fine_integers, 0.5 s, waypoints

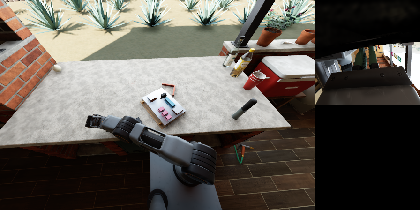R 345 379 34, 2 -89 -46, 100 2 -1, 10. Base. Head -4 54. Camera 13 162 716, 59 -4 -81, -7 -100 0
34506,37883,3394,15345,15731,-9339,1038,0,0,0,-687,9433

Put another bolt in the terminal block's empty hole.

34409,37917,2585,15342,15727,-9346,1038,-2,1,4,-708,9427
